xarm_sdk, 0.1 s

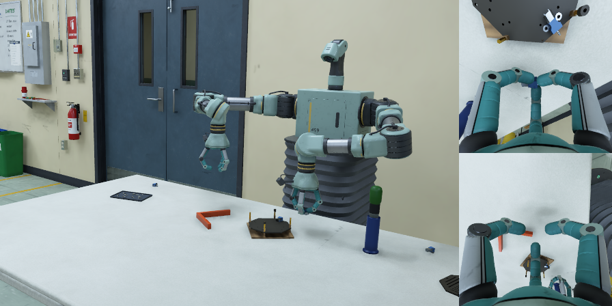R 436 -302 150, -1 0 -100, -65 76 1, 36, tips 0 -26 132, 22 12 133, -22 13 133. L 446 86 58, 0 0 -100, -28 -96 0, 10, tips 0 11 131, 12 -4 132, -13 -6 133. Base. Camera 1809 721 538, -80 -57 -18, -58 81 3
right.set_servo_cartesian([436.3, -302.1, 149.9, 179.7, -0.2, -139.8])
right.set_gripper_position(213)
right.move_thumb(0.0, -26.2, 132.3)
right.move_index(22.0, 12.5, 132.8)
right.move_middle(-22.3, 12.9, 132.8)
left.set_servo_cartesian([446.2, 85.6, 58.0, 180.0, 0.2, -16.0])
left.set_gripper_position(59)
left.move_thumb(0.0, 11.2, 130.7)
left.move_index(12.5, -3.9, 132.3)
left.move_middle(-13.0, -6.2, 132.7)
base.move(0.0, 0.0, 0.0)

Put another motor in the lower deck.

right.set_servo_cartesian([436.3, -302.2, 149.9, 179.9, -0.3, -139.8])
right.set_gripper_position(212)
right.move_thumb(0.0, -26.6, 132.3)
right.move_index(22.2, 12.7, 132.9)
right.move_middle(-22.5, 12.9, 132.8)
left.set_servo_cartesian([483.3, 27.6, 66.6, 179.8, -0.1, -3.0])
left.set_gripper_position(0)
left.move_thumb(0.0, 7.5, 128.3)
left.move_index(-0.4, -1.8, 124.3)
left.move_middle(0.0, -1.0, 124.7)
